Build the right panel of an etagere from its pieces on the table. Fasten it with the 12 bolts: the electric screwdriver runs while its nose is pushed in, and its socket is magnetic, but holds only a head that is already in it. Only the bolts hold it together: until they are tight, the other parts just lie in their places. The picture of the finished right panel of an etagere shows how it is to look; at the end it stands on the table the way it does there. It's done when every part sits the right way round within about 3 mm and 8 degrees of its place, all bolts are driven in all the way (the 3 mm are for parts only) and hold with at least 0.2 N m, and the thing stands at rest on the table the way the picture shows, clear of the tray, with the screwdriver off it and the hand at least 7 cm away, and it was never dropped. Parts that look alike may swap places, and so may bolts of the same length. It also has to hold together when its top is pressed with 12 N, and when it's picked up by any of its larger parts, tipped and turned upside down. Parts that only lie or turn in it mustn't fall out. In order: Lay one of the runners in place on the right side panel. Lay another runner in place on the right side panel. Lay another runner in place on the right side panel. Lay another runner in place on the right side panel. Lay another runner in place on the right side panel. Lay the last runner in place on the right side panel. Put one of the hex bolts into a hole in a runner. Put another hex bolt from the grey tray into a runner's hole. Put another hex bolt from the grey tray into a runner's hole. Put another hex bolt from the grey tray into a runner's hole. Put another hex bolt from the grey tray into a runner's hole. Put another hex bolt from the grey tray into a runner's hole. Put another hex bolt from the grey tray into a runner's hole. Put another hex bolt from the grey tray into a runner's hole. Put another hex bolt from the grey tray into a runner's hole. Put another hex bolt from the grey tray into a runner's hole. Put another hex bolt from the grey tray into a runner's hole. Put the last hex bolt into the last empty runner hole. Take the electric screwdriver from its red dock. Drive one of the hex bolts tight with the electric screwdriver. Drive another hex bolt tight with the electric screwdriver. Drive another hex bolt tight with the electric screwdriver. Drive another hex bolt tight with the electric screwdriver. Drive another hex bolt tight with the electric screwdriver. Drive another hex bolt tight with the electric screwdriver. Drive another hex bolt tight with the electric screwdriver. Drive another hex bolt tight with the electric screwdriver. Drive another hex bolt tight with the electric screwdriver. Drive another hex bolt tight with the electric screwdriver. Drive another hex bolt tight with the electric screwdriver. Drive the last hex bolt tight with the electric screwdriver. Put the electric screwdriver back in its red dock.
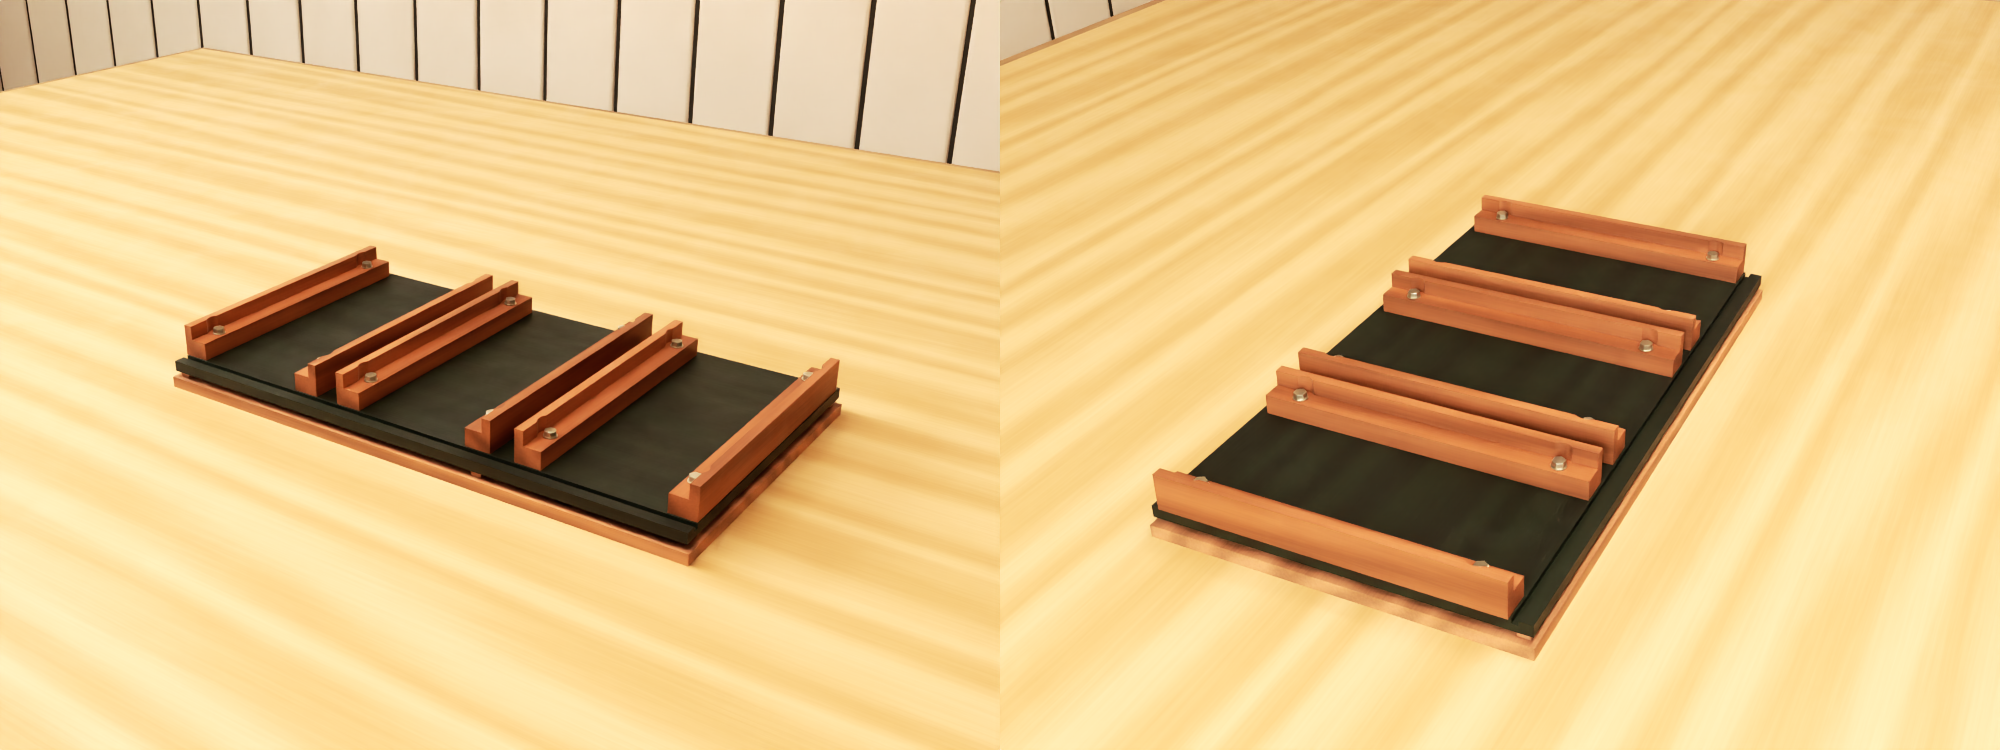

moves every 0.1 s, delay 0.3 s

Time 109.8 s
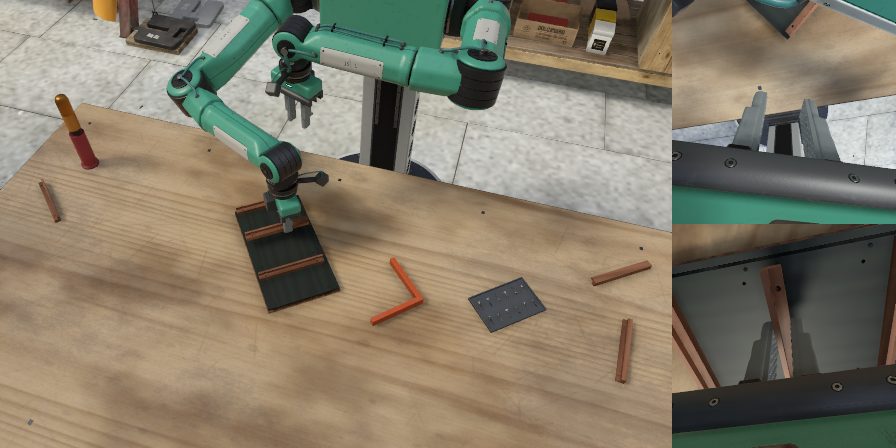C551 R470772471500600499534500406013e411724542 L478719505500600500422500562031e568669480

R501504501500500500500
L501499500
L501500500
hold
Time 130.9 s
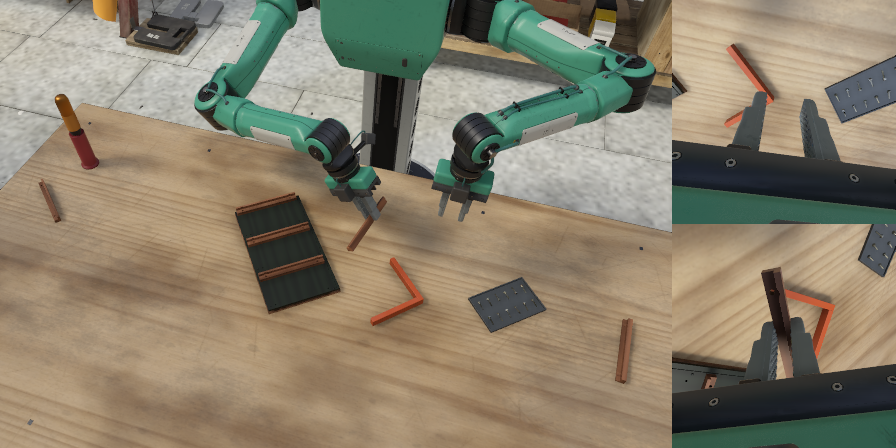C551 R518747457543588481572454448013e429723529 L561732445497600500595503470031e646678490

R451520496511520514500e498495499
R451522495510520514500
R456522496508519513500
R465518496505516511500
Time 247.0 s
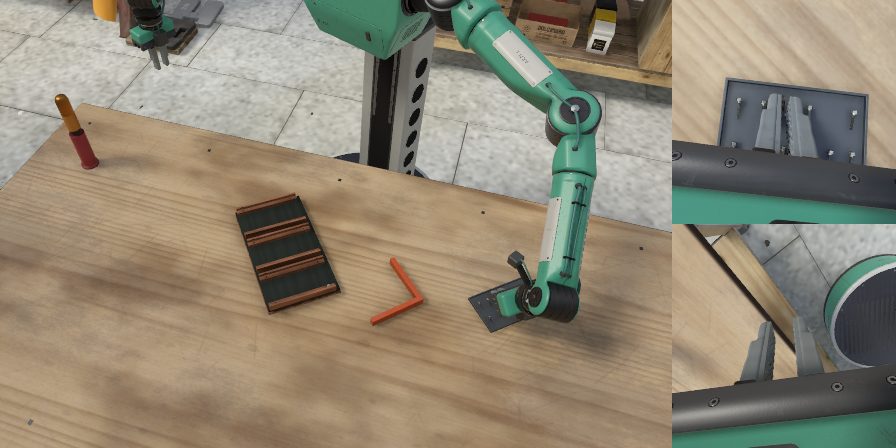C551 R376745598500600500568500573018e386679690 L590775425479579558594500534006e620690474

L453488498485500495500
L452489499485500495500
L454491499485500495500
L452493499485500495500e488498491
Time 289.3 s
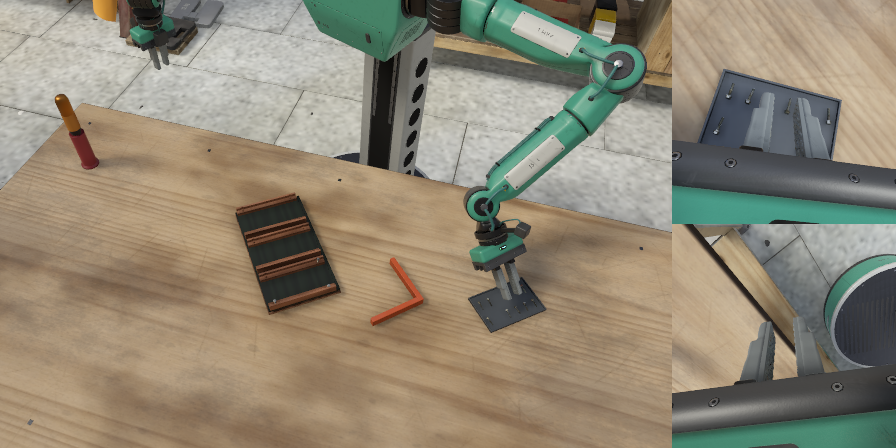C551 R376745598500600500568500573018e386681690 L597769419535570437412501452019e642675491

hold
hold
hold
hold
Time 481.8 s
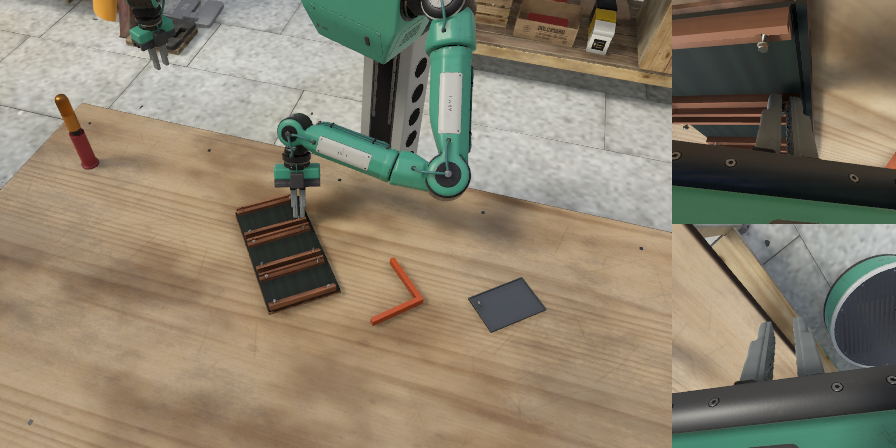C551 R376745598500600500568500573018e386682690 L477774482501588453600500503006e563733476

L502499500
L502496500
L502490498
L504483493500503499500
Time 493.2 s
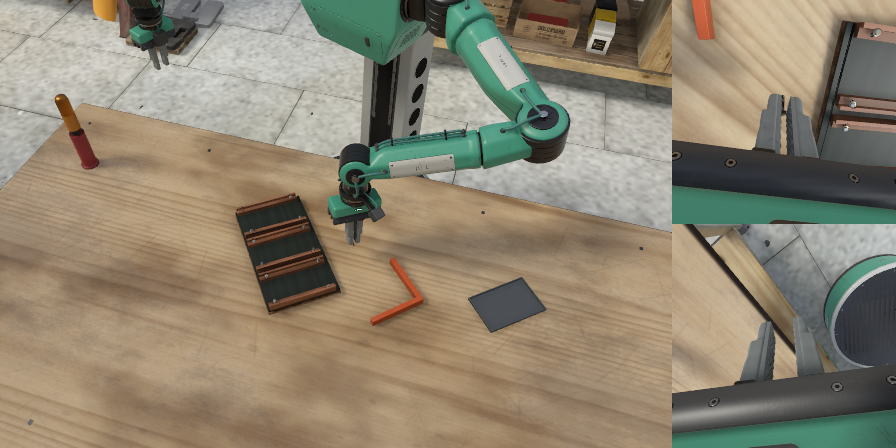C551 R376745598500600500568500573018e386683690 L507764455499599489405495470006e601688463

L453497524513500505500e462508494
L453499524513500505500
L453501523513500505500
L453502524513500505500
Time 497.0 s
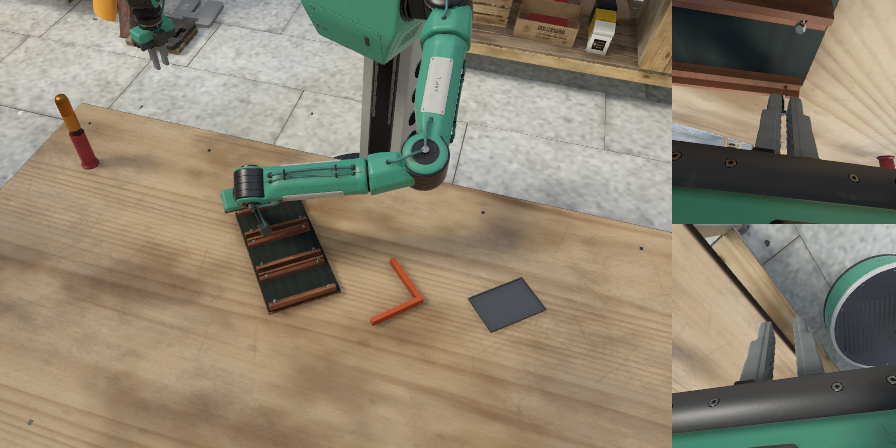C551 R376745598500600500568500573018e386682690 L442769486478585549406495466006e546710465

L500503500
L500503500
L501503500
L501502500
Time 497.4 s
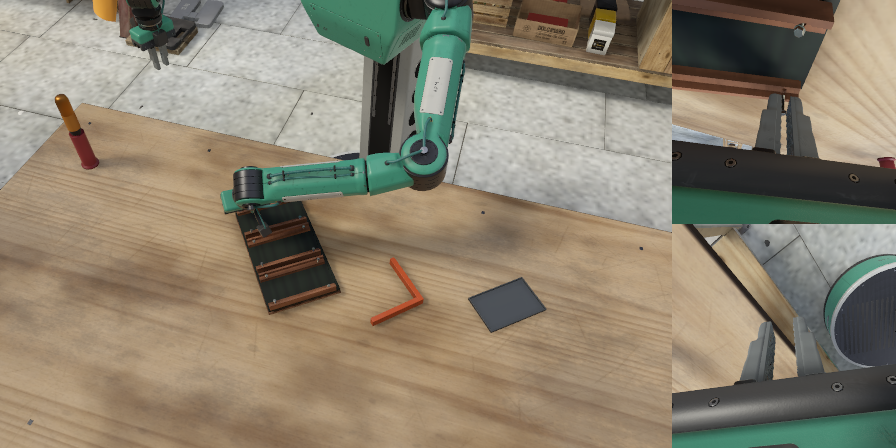C551 R376745598500600500568500573018e386682690 L441771486478584549406495466006e546711465

L501501500
L501501501
L501502501
L501502500e497498500
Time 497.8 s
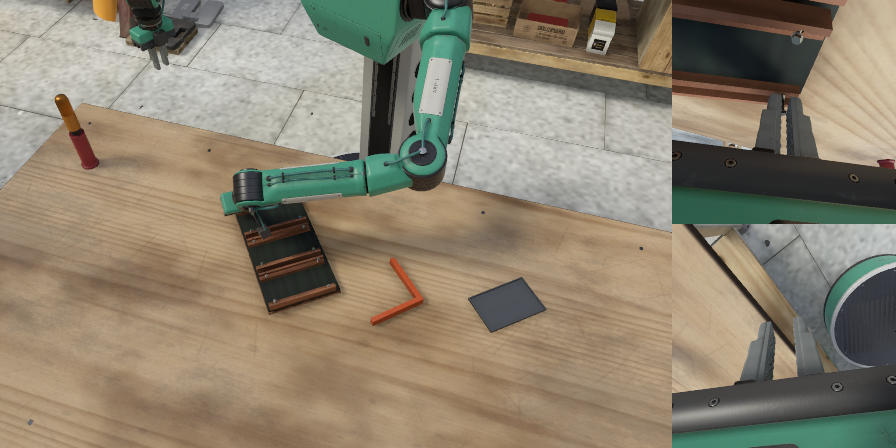C551 R376745598500600500568500573018e386682690 L441772486478584549406495466006e546712466

L501503500
L501503500
hold
hold
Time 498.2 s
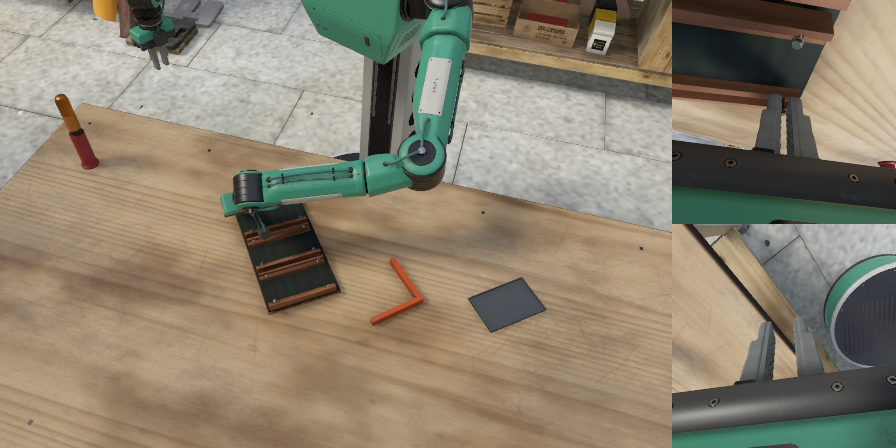C551 R376745598500600500568500573018e386682690 L441773486478585548406495466006e545711466

hold
hold
hold
hold
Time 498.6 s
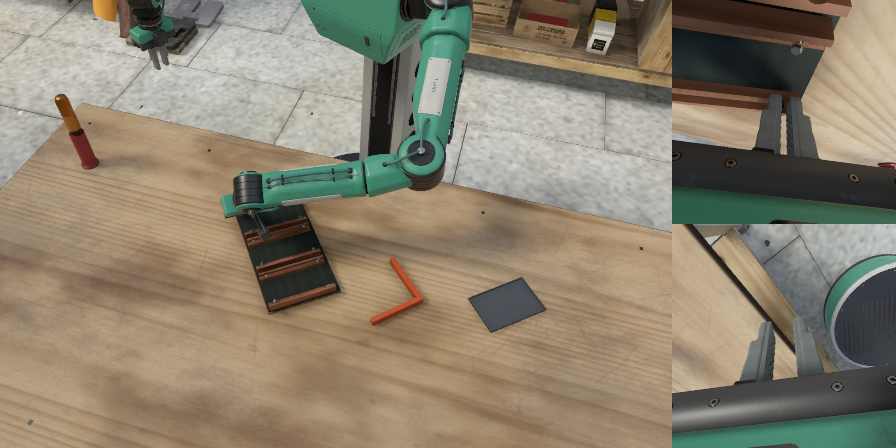C551 R376745598500600500568500573018e386682690 L441774486478585549406495466006e545712466

hold
hold
hold
hold
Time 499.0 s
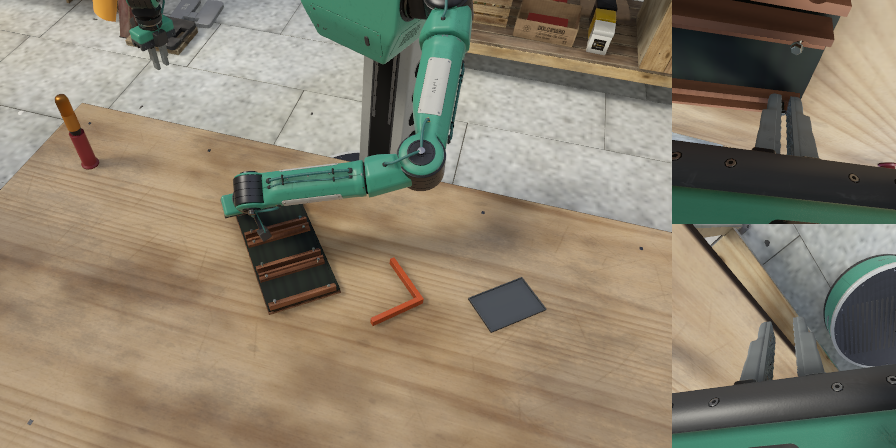C551 R376745598500600500568500573018e386682690 L441774486478585549406495466006e545712466

hold
hold
hold
hold
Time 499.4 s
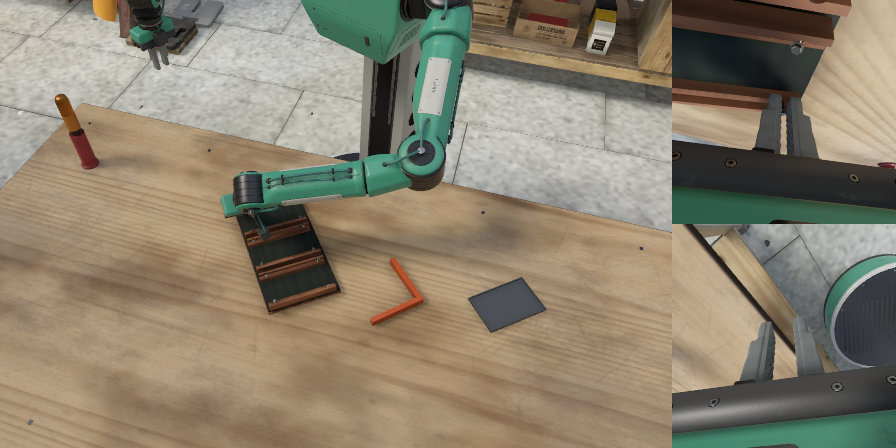C551 R376745598500600500568500573018e386682690 L441774486478585549406495466006e545712466

hold
hold
hold
hold
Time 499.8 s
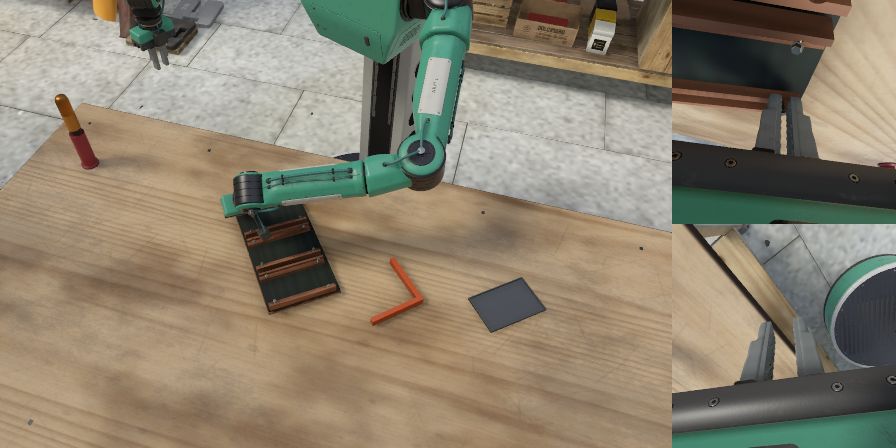C551 R376745598500600500568500573018e386682690 L441774486478585549406495466006e545712466

hold
hold
hold
hold
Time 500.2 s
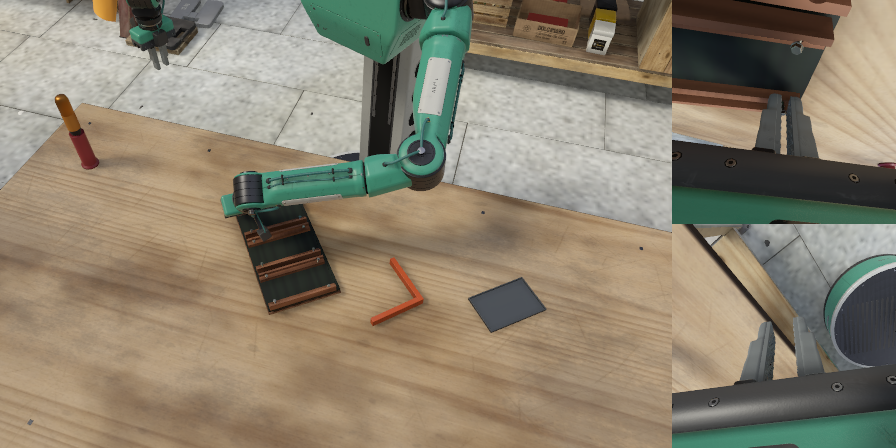C551 R376745598500600500568500573018e386682690 L441774486478585549406495466006e545712466

hold
hold
hold
hold
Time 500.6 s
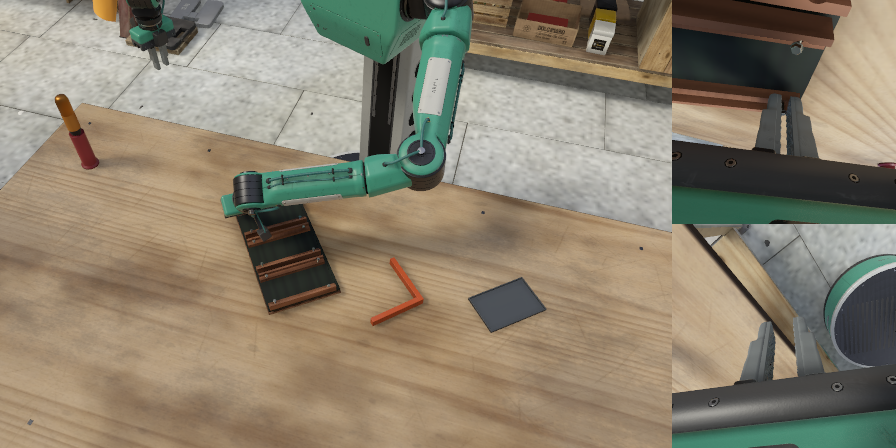C551 R376745598500600500568500573018e386682690 L441774486478585549406495466006e545712466

hold
hold
hold
hold
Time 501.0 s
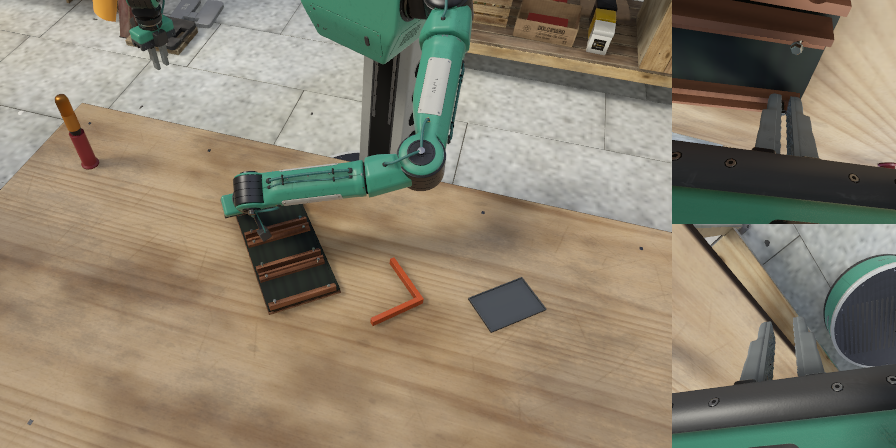C551 R376745598500600500568500573018e386682690 L441774486478585549406495466006e545712466

hold
hold
hold
hold
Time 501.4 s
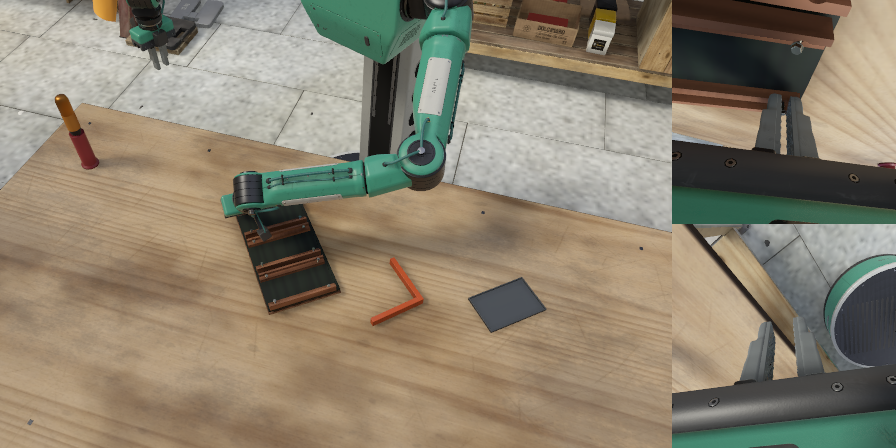C551 R376745598500600500568500573018e386682690 L441774486478585549406495466006e545712466

hold
L502499500500500500507
hold
hold
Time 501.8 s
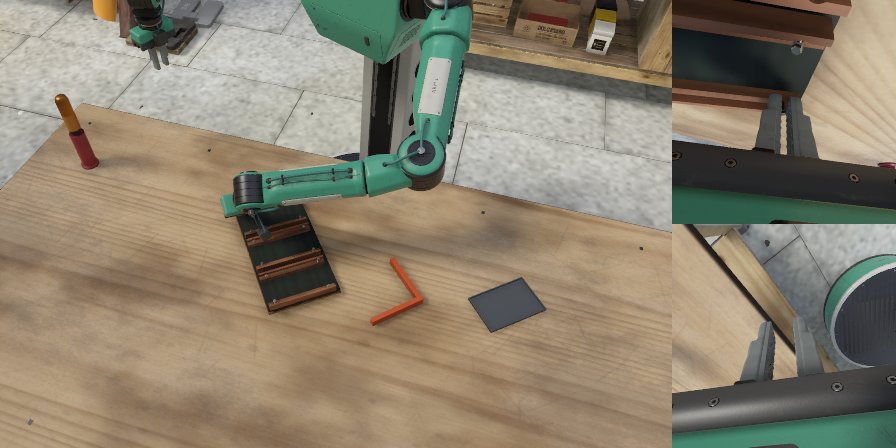C551 R376745598500600500568500573018e386682690 L441774486478585549406495466006e545712466

hold
hold
L501498500
L501497500
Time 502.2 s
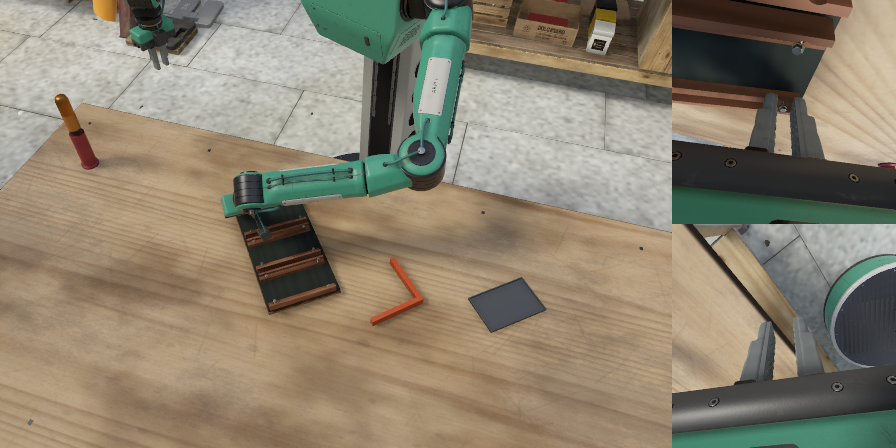C551 R376745598500600500568500573018e386682690 L441774486478585549406495466013e545712466

L501493500
L501487500
L501483500
L501482501
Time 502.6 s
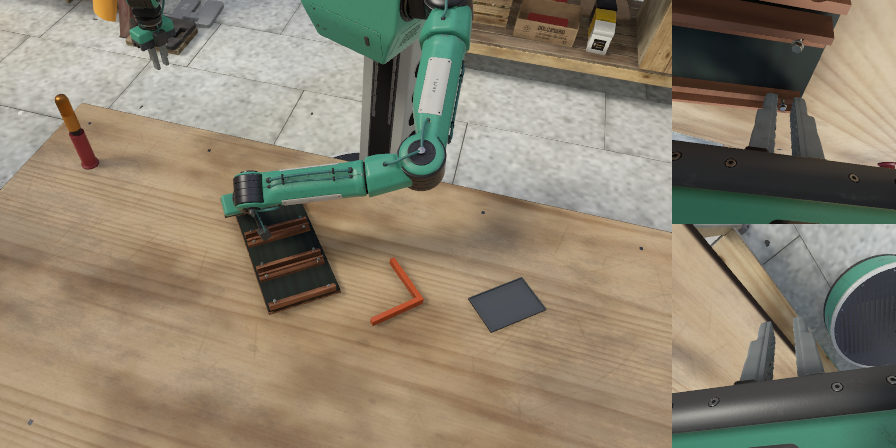C551 R376745598500600500568500573018e386682690 L441774486478585549406495466013e545711466

L501487501
L501494500
hold
hold
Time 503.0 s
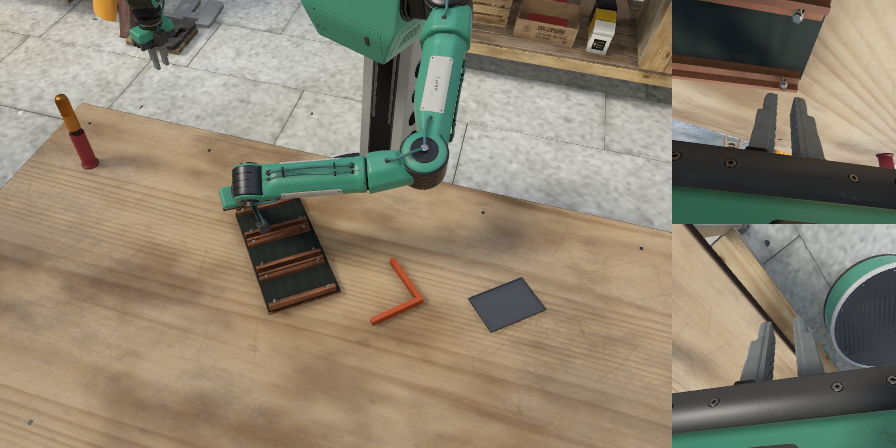C551 R376745598500600500568500573018e386682690 L441768486478585548406495466013e546709465

hold
hold
hold
hold
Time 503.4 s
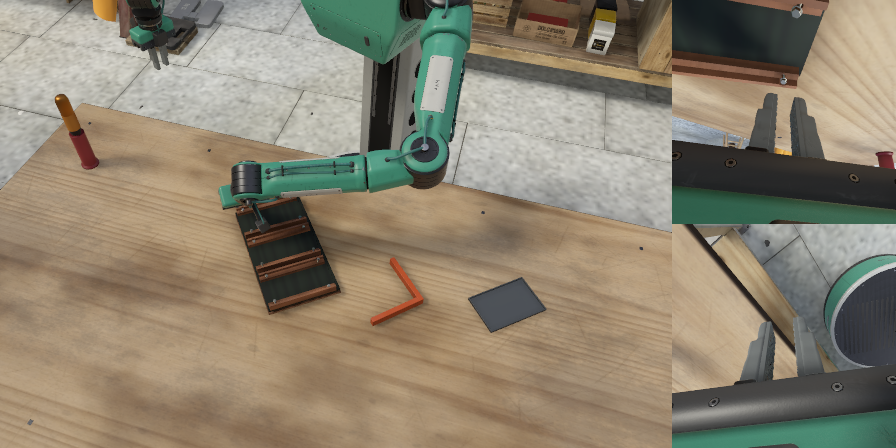C551 R376745598500600500568500573018e386682690 L441767486478585548406495466013e546708464

hold
B499504508
B497512522
B495521538
B493529552
B491535562
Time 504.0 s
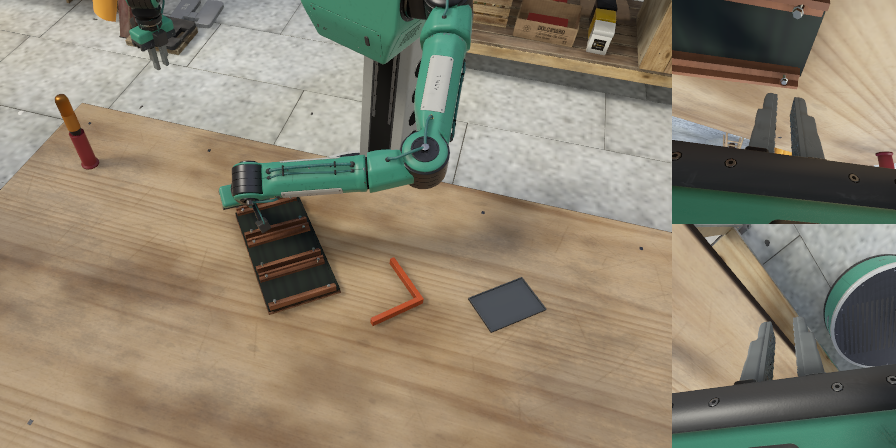C551 R376745597500600500567500574018e386682689 L442767485478585548406495465013e548709464

B490537567
B491536567
B491534563
B492530555
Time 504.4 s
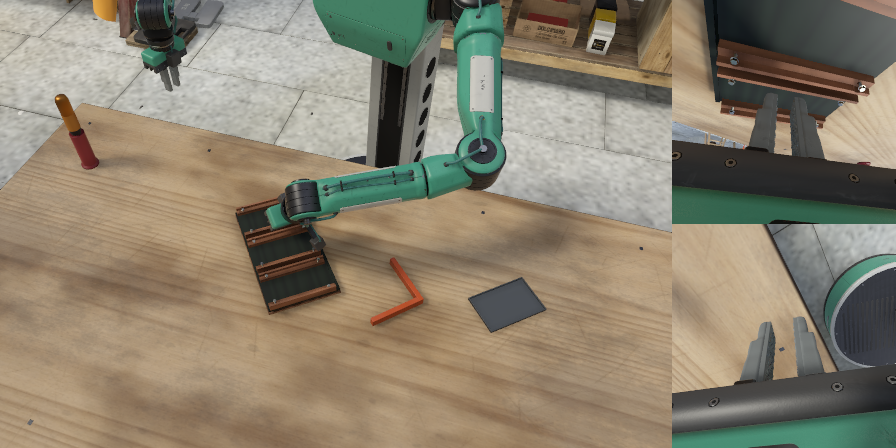C551 R391745569500600500556500583018e387683662 L473767468471585545412495452013e580708463

B494523542
B497514526
hold
hold
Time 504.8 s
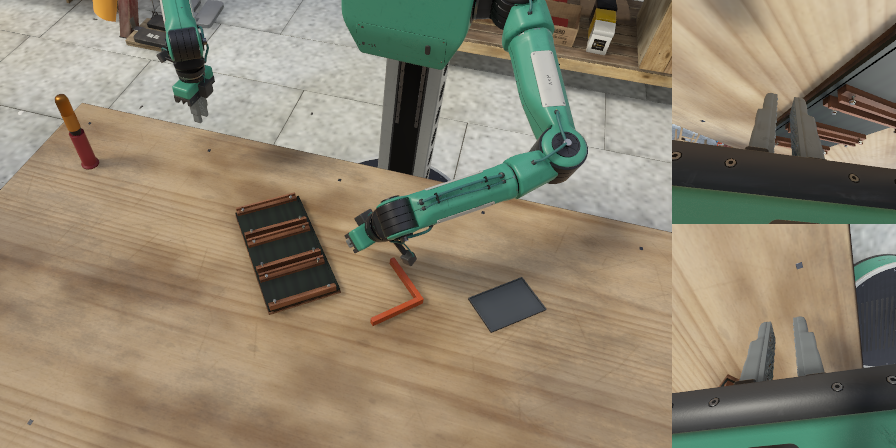C551 R415745538500600500540500592018e394682629 L514767455463584538423495436013e620708469

hold
hold
hold
hold
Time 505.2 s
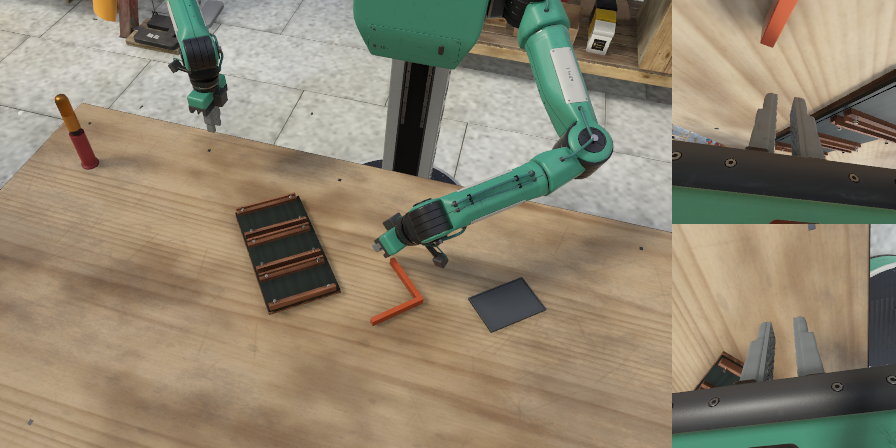C551 R422745531500600500535500594018e396682621 L524767452461584537426495433013e630709472

hold
hold
hold
hold
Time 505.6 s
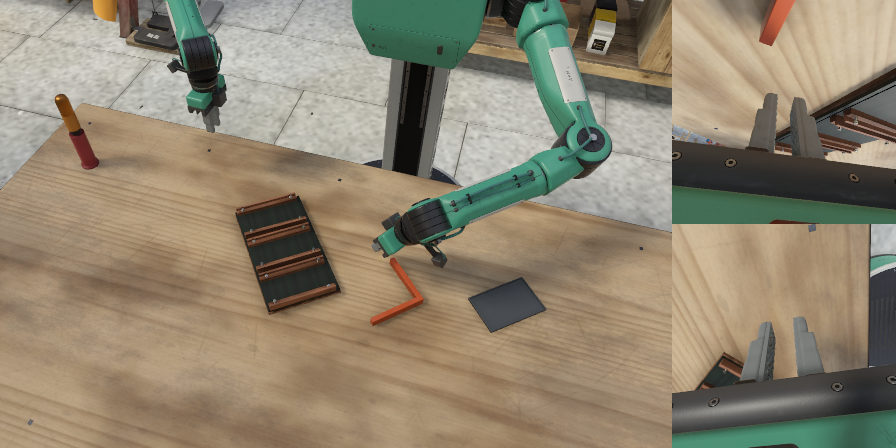C551 R421745531500600500535500594018e396682621 L524767452461585536426495433013e629708472

hold
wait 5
R498496501500498500507
R491492502500496500500
R481486502500492500518
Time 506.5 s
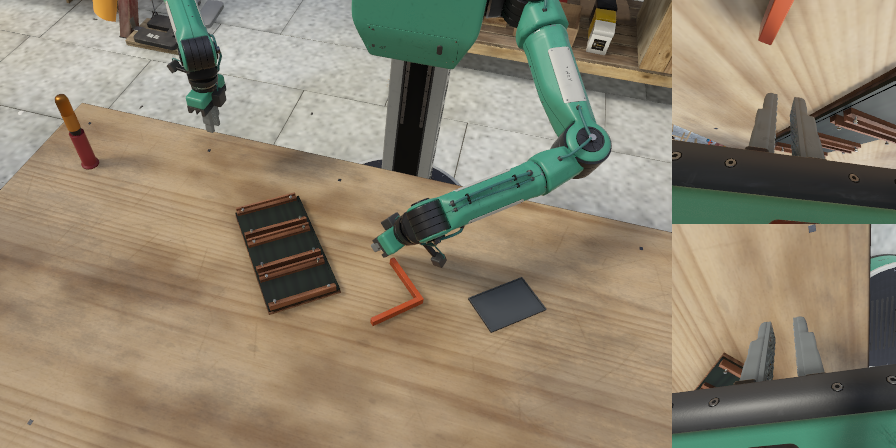C551 R421745531500600500535500594018e396682621 L524767452461585536426495433013e629709472

R471481502500486500500
R463476503500483500515
R458473504500481500500
R456473503500480500504
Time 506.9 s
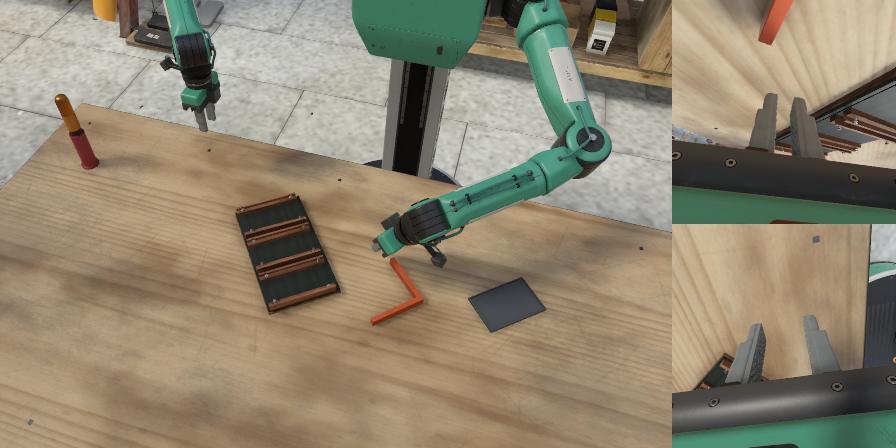C551 R417742532500600500529500596043e396680623 L524767452461585537426495433013e629709472

R454475502500479500500
R454477502499479501500
R453478502499479501500
R453480503500478501500
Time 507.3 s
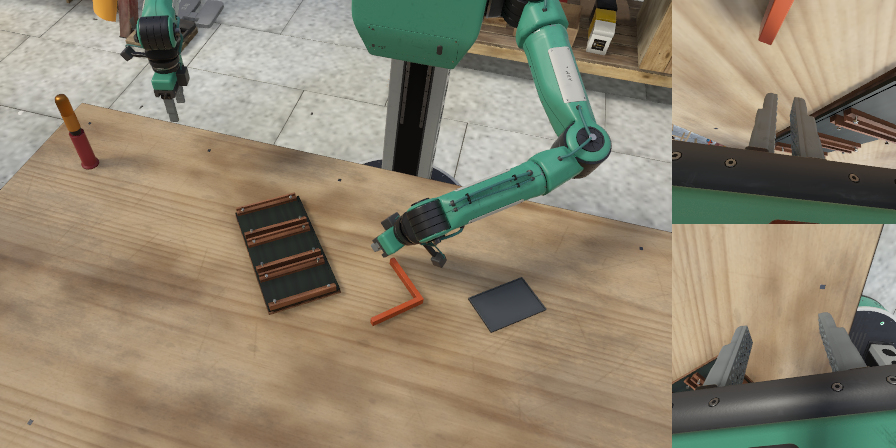C551 R401733533500600500505500600062e397676626 L524767452461585536426495433013e629709472

R453482503500478500500
R453484502500478501500
R451486503500478501500
R452490504500480501500
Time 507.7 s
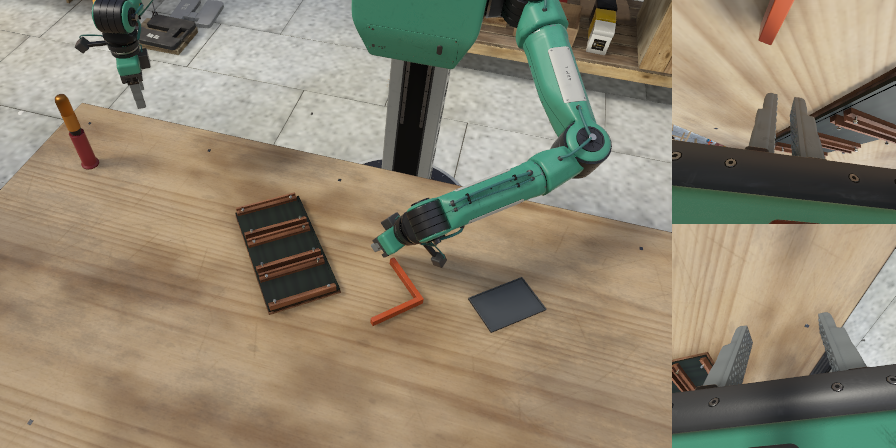C551 R377722534500600499469501595062e397676625 L524767452461585536426495433013e629709472

R456494503500484501500
R460497503500489501500
R465500502500495501500
R467502502
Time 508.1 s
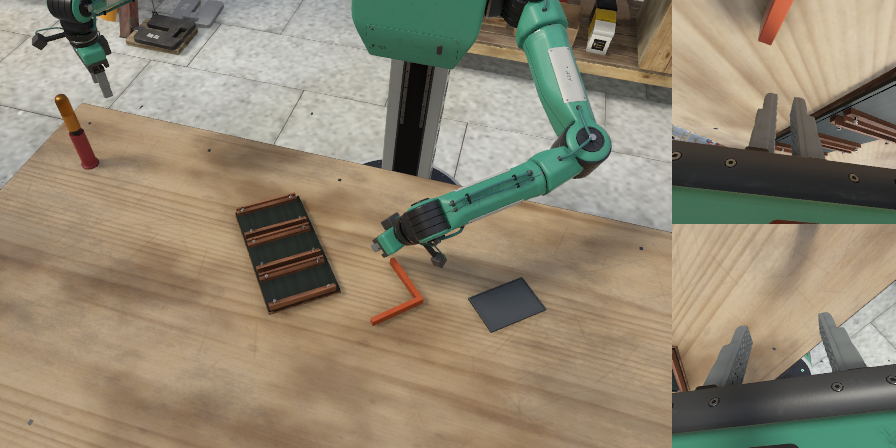C551 R358717535501600499444501583062e396680618 L524767452461585536426495433013e629709472

R468504502
R471503502
R476501501
R485500501
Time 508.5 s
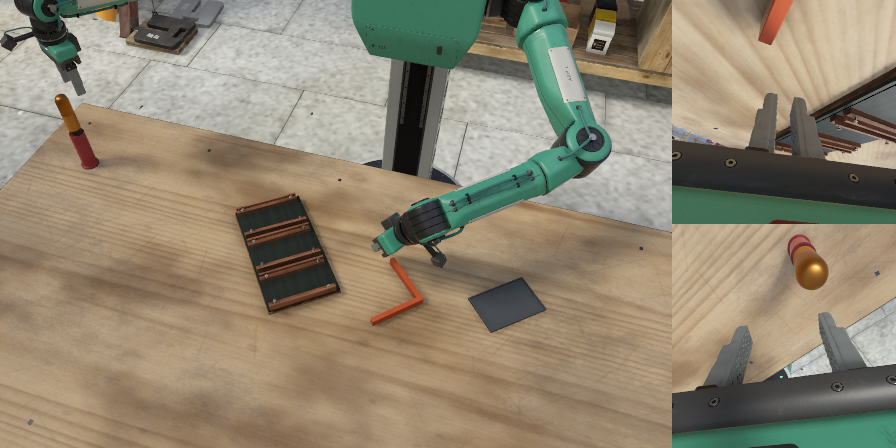C551 R339717536501600499433502574062e395684608 L524767452461585536426495433013e629708472

R494499501
hold
hold
hold
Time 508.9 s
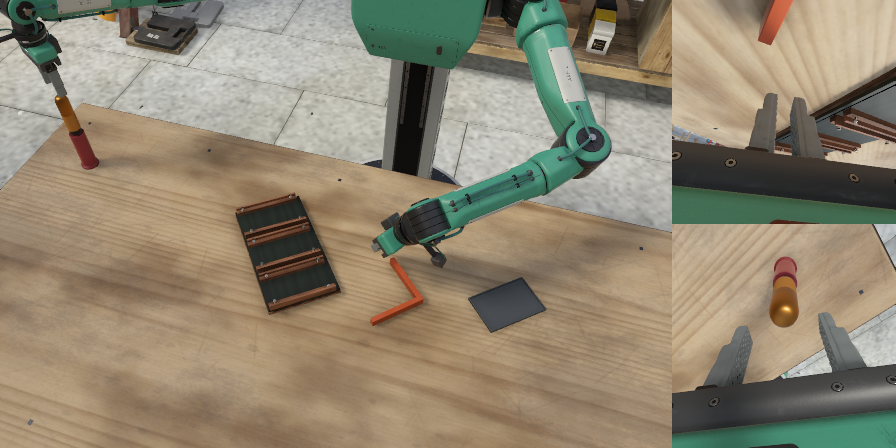C551 R329718537501600499433502574062e395684600 L524767452461585536426495433013e630708472

hold
hold
hold
hold
hold
